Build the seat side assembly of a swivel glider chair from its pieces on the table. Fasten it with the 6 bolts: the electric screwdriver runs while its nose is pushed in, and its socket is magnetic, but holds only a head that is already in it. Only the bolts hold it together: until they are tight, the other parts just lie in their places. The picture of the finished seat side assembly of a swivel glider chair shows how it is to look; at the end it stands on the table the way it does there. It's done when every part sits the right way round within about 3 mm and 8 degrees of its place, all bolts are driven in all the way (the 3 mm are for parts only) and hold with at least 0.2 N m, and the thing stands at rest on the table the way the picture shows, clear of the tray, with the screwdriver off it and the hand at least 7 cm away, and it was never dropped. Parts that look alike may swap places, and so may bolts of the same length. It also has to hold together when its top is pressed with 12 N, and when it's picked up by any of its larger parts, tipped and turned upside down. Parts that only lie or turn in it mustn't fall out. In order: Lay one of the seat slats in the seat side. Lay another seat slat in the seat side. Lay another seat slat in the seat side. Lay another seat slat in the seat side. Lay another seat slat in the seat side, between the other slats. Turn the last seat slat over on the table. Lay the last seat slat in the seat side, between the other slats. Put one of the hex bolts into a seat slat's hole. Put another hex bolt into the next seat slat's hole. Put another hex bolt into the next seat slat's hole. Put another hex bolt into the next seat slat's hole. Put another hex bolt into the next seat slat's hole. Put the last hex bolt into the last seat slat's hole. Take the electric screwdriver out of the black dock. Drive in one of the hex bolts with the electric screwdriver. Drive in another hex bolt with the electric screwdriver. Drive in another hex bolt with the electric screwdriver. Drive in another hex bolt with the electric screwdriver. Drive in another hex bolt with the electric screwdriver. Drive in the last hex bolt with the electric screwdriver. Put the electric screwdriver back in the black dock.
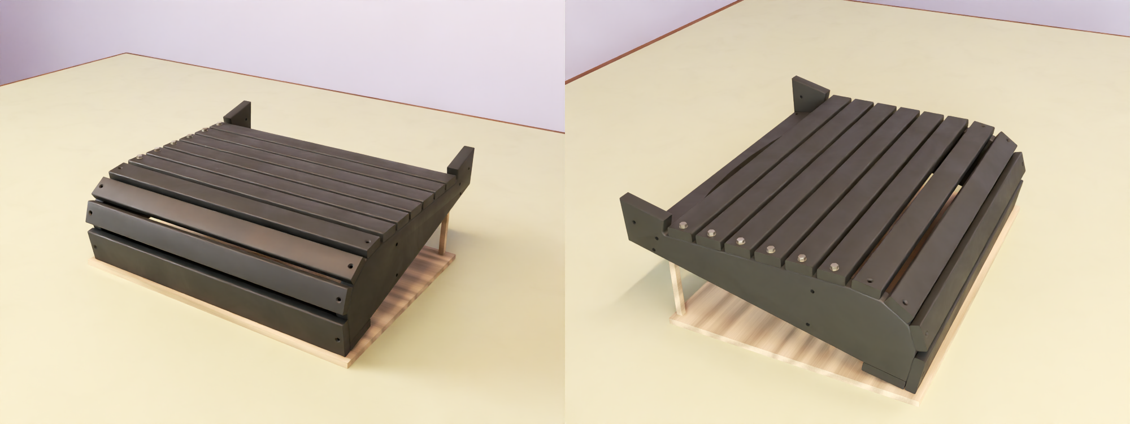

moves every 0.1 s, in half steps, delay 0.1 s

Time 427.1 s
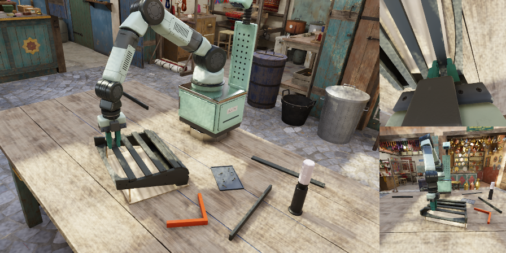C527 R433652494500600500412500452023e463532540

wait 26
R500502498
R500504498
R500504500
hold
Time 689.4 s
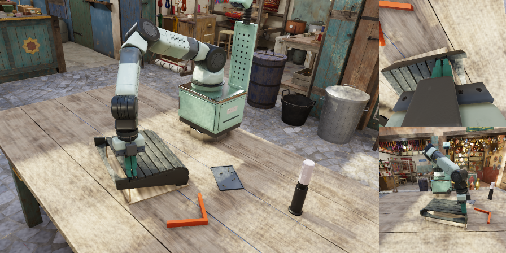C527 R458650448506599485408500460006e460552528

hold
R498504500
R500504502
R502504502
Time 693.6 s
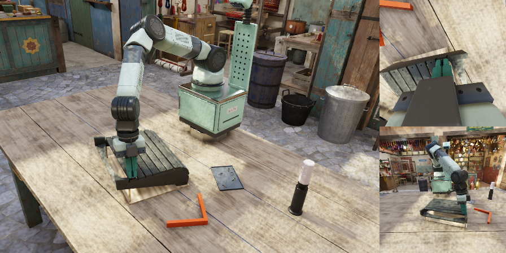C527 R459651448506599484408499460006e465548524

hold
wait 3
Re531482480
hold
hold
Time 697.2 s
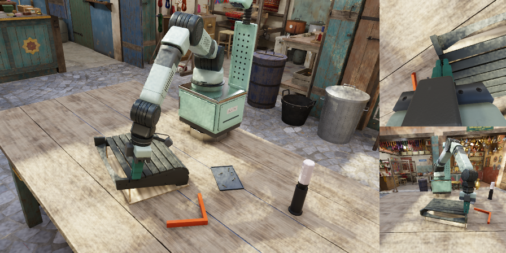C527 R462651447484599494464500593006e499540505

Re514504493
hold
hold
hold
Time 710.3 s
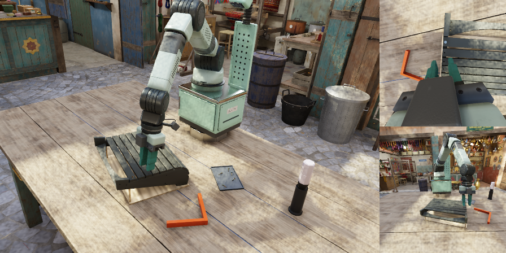C527 R473643452489599489427500569028e500528512

R558488531504430498500
R558490531504428498500
R558494531504430498500
R558496531504430498500
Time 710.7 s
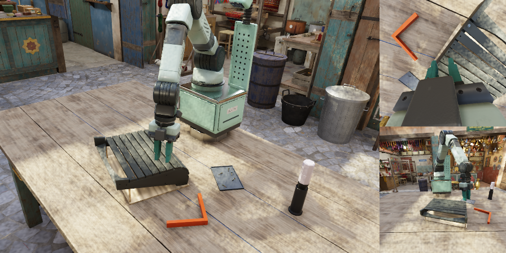C527 R485640459497599488402499521028e498521519

R558500531504430500500
R558502531504428502500
R558500531504428502500
R558498531504428502500
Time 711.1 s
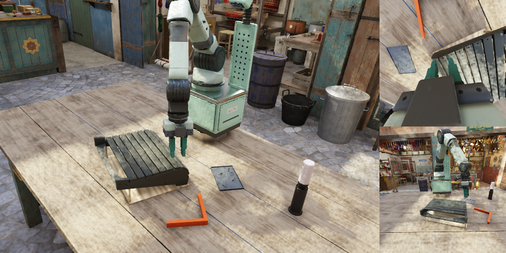C527 R498640465502600490405499469028e496519523

R558498531504428502500
R558500531504430502500
R558504531502430502500
R558510533502430502500
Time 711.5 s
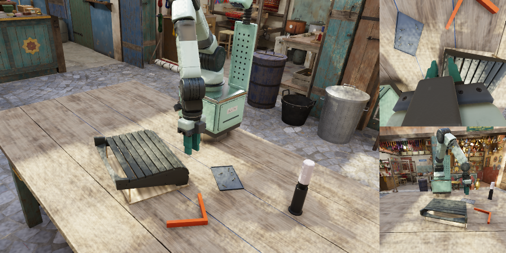C527 R510640472505600495435500424028e497517524

R554520531502430502500
R550530527502434504500
R549542525500438504500
R547552525500440502500
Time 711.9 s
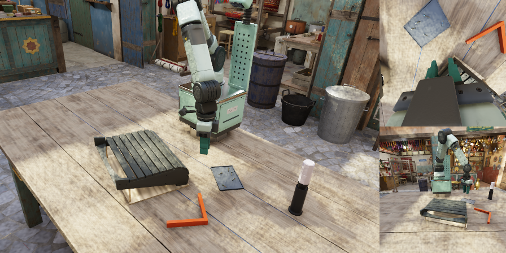C527 R522644478504600499483500401028e499519521

R546560528500442502500
R544564528500444502500
R543566526500446502500
R539564522498450502500
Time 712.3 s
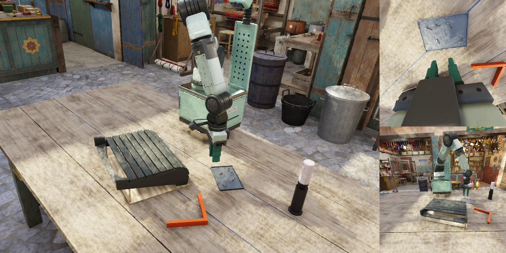C527 R533657484502600501527500404028e506526512

R535558518498456502500
R527548515498466502500
R514536507498480502500
R506526504500490500500
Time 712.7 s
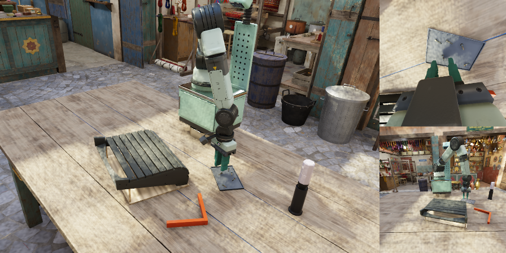C527 R540669488500600500557500418028e519533504

R502516500
hold
hold
hold
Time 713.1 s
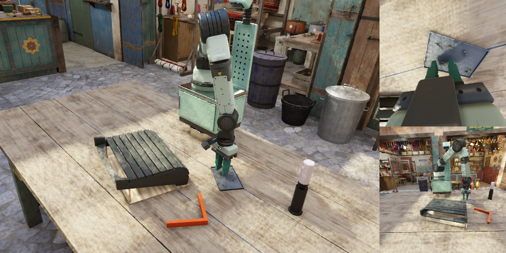C527 R541673488500600500560500420028e522536502

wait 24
R500502500500500500485
R500506500
R500510500
R500510500
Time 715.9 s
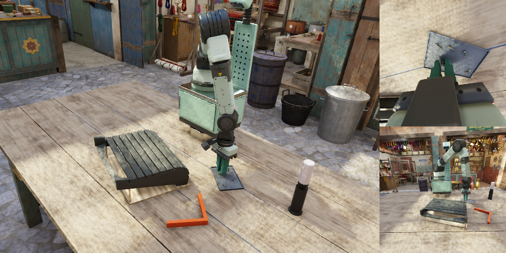C527 R541674488500600500560500420013e522536502

R500510500
R502508500
R502506500
R500504498
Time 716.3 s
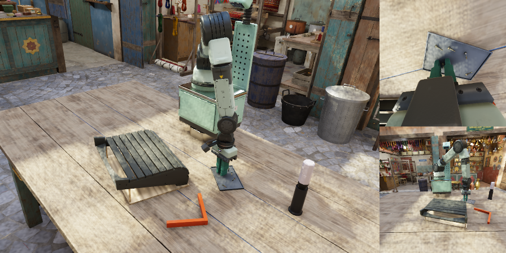C527 R541676488500600500560500420013e524538501

R498504498
R498506500
R500506500
R500500500
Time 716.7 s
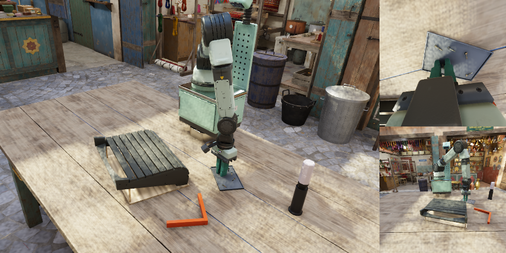C527 R541676488500600500560500420013e525539500

hold
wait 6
R500500500500500500493
hold
hold
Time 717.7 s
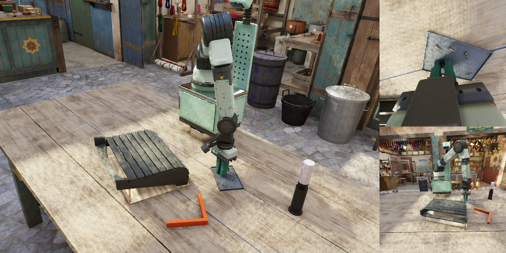C527 R541676488500600500560500420013e524539500

hold
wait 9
R500496500
R500486500500506500500
R500480500500516500500
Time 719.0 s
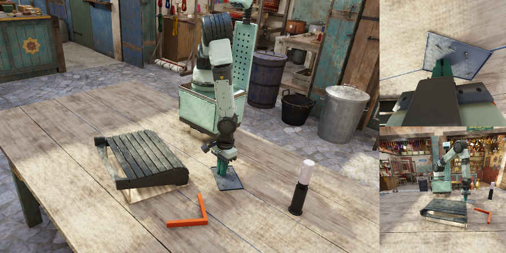C527 R541676488500600500560500420006e524538501

R500486502500532500500
R502496504500548500500
R502500506500562500500
R502500506500566500500
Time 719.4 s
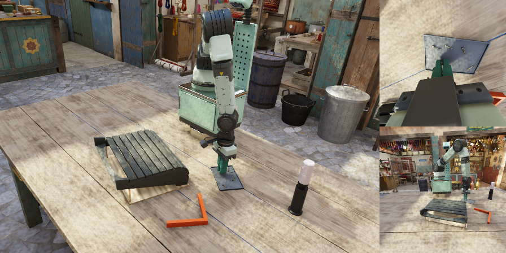C527 R541673489500600500541500409006e526536502

R502500504500560500500
R502500502500548500500
R502506502500532502500
R500512500500516502500
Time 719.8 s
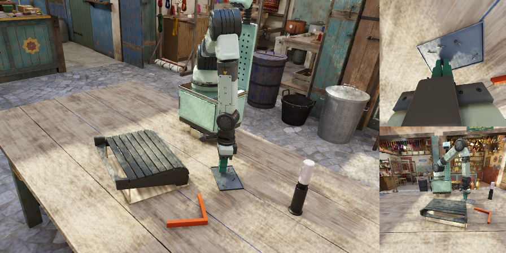C527 R541673490500600500497500400006e532535503

R500512500500506500500
R500508500
R500506500
R500504500500500500508
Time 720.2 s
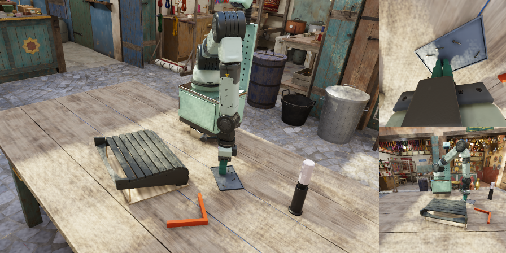C527 R542676490500600500489500401006e535536502

hold
hold
hold
hold
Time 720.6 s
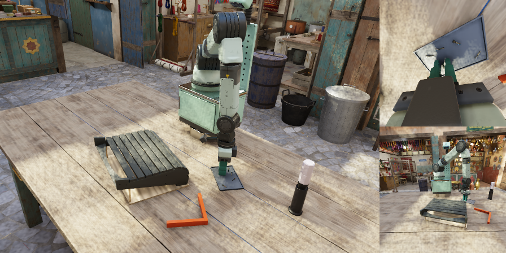C527 R542676490500600500489500401014e535537502

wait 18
R500492500500500500514
R500478500500500502500
R500466500503500510500
R500460500503500522500
R498466500504500536500
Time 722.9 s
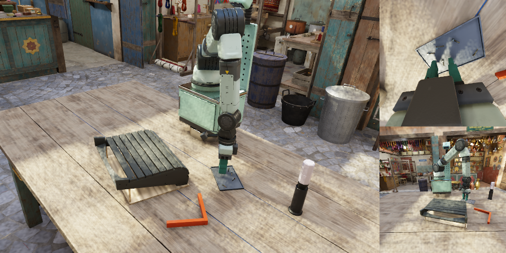C527 R542672490497600500489500401028e533533504

R498480502505500550500
R496490500505500562500
R496492500508500574500
R496488502508500578500
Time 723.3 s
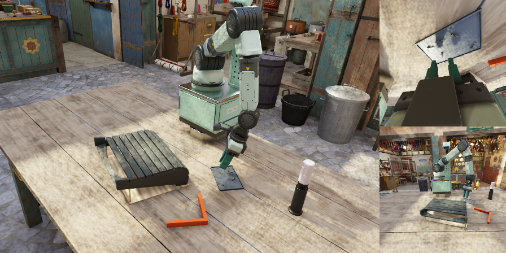C527 R541667490463593504489500401028e551534507

R498486502508500580500
R498488502506500574500
R502492502505498564500
R502502502505498548500
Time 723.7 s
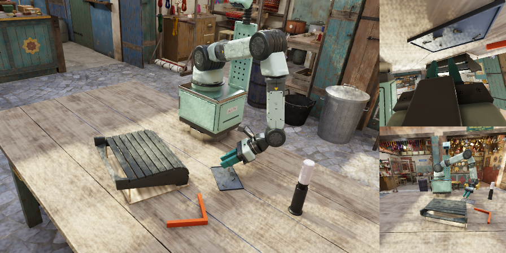C527 R540664490419558509489500401028e573553507

R500518502504500532500
R498528502501500518500
R498528500
R498520500
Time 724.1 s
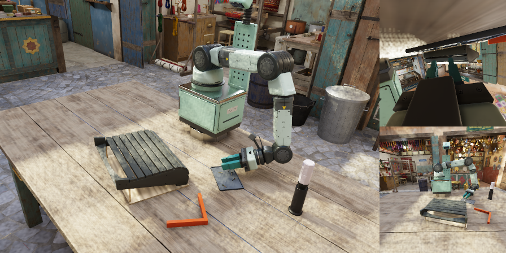C527 R541667491407535510489500401028e582569508

hold
hold
hold
hold
hold
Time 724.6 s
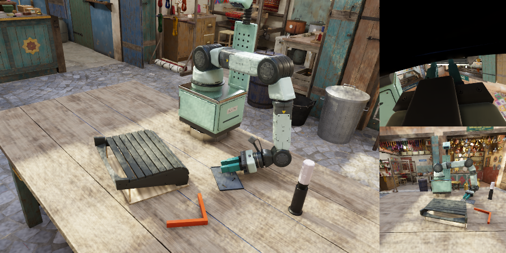C527 R540669491407534510490500401028e582572508

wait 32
R500500498500500500484
R502502498
R502506496
R502510496500502500500
R502510498
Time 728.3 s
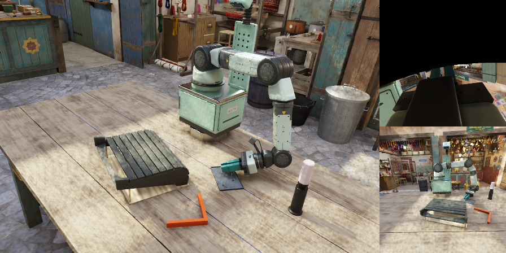C527 R541670490407534510490500401012e582573508

R502510498
R502508498
R500508498
R500506500
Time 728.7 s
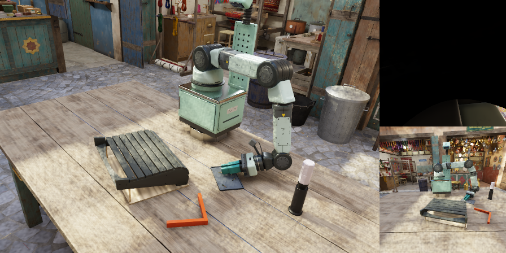C527 R541672490407534511489500401012e582575507

R500506500
R500506500
R500504500
R500500500
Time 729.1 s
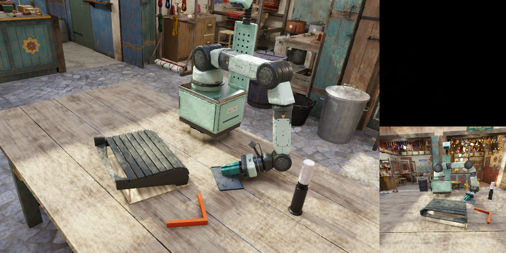C527 R541673490407534511489500401012e582576507

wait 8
R500500500500500500494
hold
hold
hold
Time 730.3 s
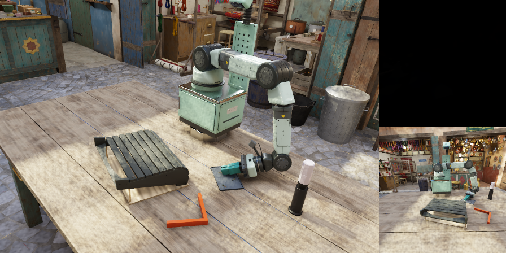C527 R541673490407534510489500401006e582576507

hold
R500500500500500500497
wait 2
R500500500500500500506
hold
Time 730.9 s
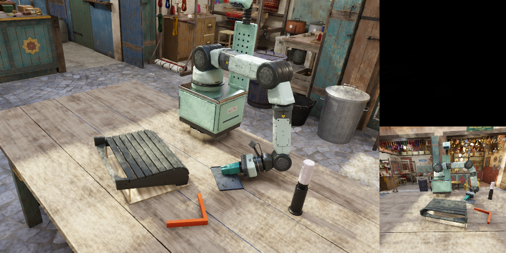C527 R541673490407534510489500401005e582576507

hold
hold
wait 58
R500492498
R498476496500502498500
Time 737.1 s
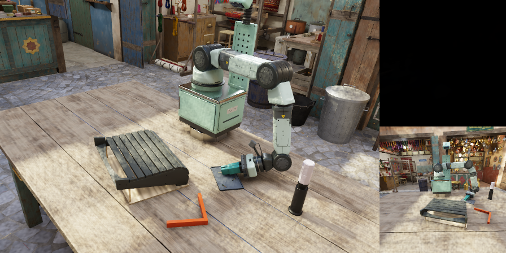C527 R541673490407534510489500401006e582576507

R489464487500506492500
R480464471499510486500
R474468457497514480500
R467468446495520476500
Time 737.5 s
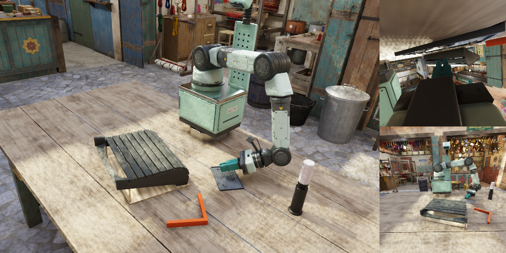C527 R538666485410541515483500401006e577568505

R463470440493522472500
R461472438492522470500
R457472438490522468500
R453472440488524469500
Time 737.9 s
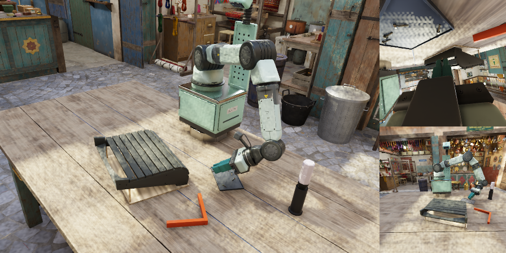C527 R530659472424560526468500405006e561557499

R447474445486524471500
R443474447486524471500
R441476453484522471500
R440478457483524473500
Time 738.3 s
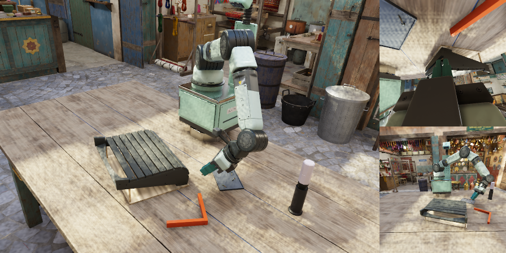C527 R518654460445578531451500413006e542549497

R436480461481524473500
R432480464480524471500
R430480470479524473500
R429480476477526475500
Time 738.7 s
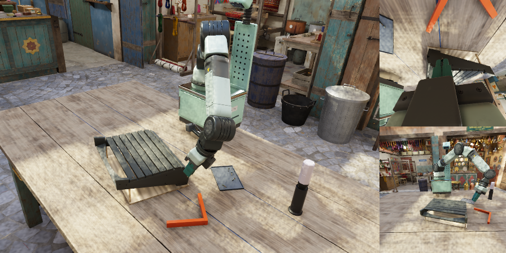C527 R504649452468591527436500423005e523543498

R427478482475526475500
R423478488475526475500
R424480494473526475500
R424482498471526478500
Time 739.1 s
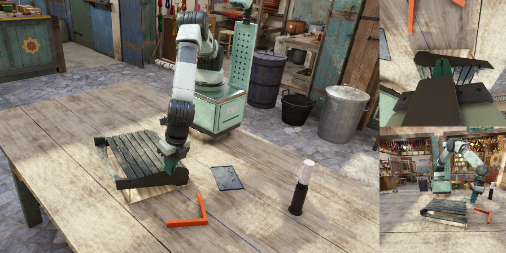C527 R488645449489599513422500437005e505538504

R428486502471524480500
R430488508473524483500
R438488509475522485500
R452488507479516489500
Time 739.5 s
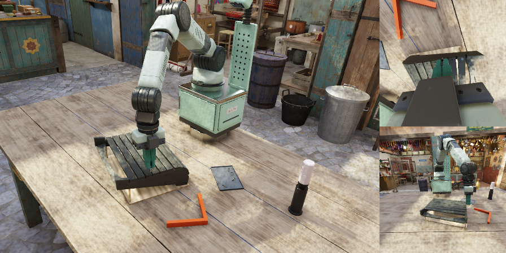C527 R472642450504600492412500453005e488533515

R464496506486512493500
R480506503492506496500
R490510501496502498500
hold
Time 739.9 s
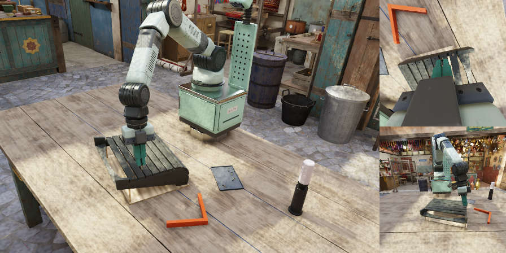C527 R466641451508598482409500459005e480532521

hold
hold
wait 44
R500502500
R500506500
